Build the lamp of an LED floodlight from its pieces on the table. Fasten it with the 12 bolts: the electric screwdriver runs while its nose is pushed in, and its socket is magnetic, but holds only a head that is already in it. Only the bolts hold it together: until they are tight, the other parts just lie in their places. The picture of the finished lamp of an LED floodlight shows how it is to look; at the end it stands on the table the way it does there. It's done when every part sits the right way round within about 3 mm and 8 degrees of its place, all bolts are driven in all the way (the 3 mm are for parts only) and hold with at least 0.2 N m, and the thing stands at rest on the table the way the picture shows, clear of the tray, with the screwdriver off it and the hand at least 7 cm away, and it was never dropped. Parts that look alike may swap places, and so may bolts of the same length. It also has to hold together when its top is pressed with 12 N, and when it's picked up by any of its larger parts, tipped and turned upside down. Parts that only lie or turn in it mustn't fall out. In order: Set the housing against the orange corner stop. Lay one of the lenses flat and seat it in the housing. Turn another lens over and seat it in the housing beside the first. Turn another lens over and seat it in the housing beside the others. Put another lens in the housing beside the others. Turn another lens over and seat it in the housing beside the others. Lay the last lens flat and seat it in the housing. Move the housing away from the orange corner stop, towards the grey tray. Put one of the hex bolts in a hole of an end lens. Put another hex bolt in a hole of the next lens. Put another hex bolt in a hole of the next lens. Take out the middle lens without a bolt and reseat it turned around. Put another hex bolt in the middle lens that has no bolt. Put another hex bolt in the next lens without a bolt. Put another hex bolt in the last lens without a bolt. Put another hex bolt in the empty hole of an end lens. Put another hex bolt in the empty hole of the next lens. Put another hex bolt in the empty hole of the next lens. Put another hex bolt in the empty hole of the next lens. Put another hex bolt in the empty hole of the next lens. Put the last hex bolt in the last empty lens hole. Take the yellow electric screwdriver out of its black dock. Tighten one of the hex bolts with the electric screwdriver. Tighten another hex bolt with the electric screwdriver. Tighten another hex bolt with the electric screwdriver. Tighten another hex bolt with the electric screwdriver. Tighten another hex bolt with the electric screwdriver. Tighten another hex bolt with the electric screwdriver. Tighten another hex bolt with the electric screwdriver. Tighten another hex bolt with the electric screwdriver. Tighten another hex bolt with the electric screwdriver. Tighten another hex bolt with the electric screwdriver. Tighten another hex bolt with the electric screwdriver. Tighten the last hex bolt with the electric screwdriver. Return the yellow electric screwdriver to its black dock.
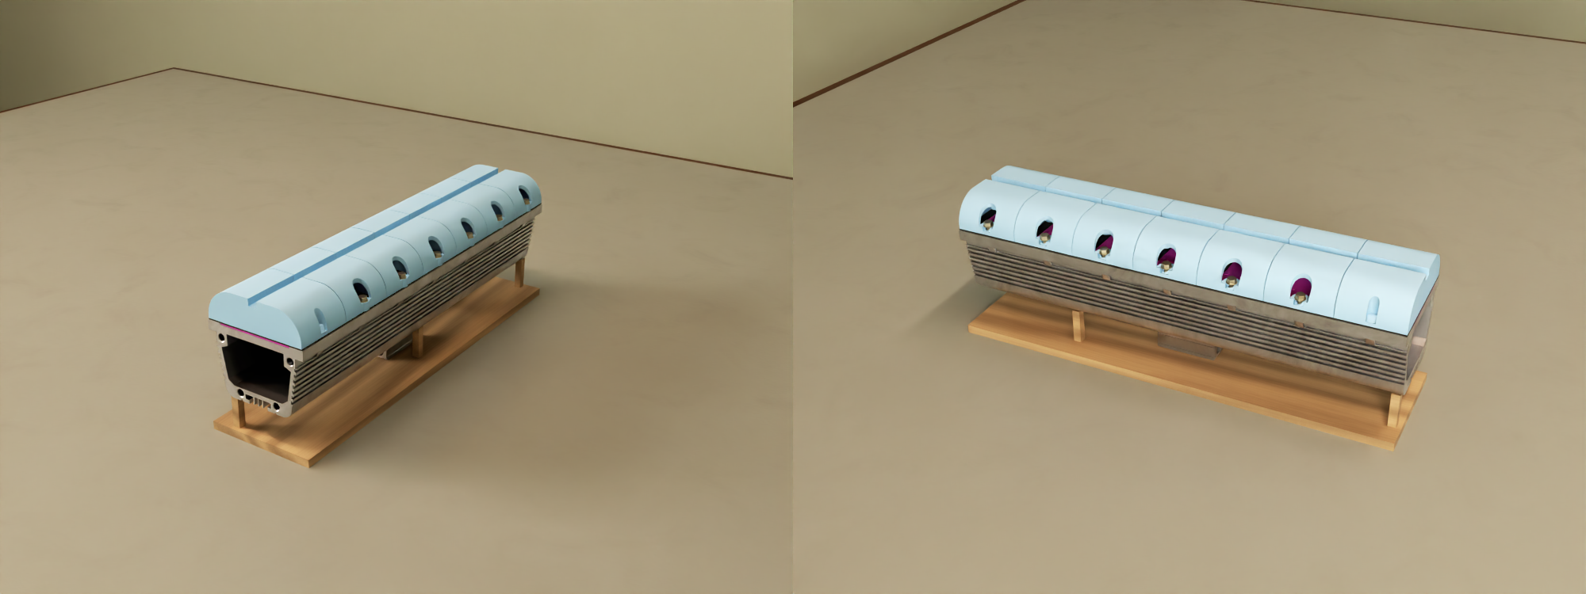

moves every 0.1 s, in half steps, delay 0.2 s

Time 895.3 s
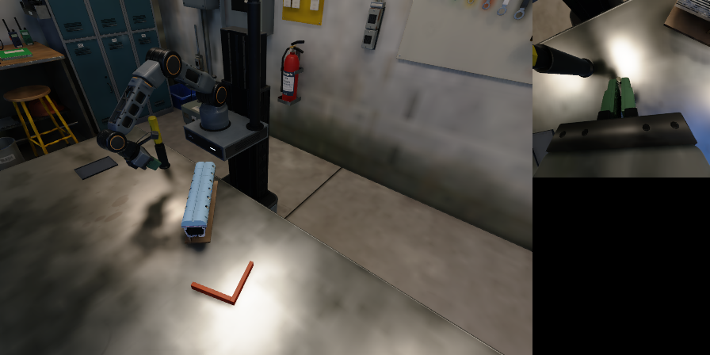C538 R398657468548578541560505420006e407572510

R559488491507532483500
R559490491505530482500
R558490493505530482500
R558490493503532481500
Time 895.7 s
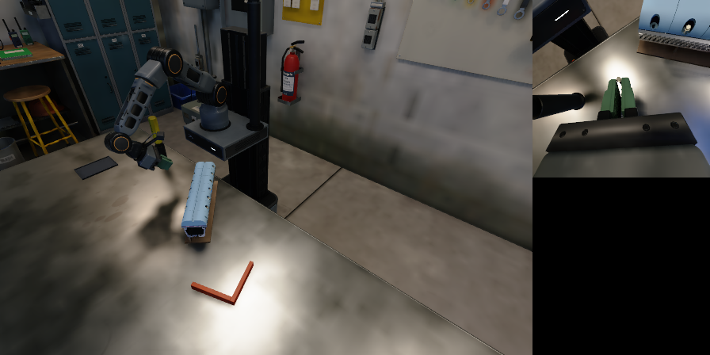C538 R411655466567568532541503409006e409570511

R558490493503532481500
R553490492502530482500
R548494493501526484500
R538500494501520488500
